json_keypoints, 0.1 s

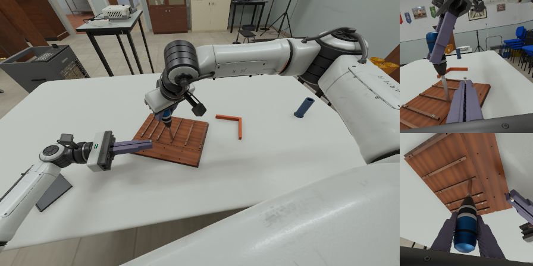R 528 -28 161, 49 21 -84, -41 91 0, 37. L 460 51 103, -9 -99 -13, -100 9 0, 2. Base. Head -20 50. Camera 142 -26 490, 60 -22 -77, -34 -94 0
{"right": {"points": [469.3, -53.7, 262.8, 539.8, -54.1, 161.5, 516.5, -1.9, 161.3]}, "left": {"points": [469.8, 169.2, 117.9, 448.8, 51.6, 102.5, 470.4, 49.7, 102.5]}, "base": [0.0, 0.0, 0.000], "head": [-0.348, 0.874]}

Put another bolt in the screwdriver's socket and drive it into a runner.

{"right": {"points": [469.2, -53.7, 262.9, 537.7, -49.7, 161.7, 518.5, -6.3, 161.5]}, "left": {"points": [470.1, 169.4, 118.2, 449.8, 51.7, 102.8, 469.8, 49.9, 102.7]}, "base": [0.0, 0.1, 0.000]}
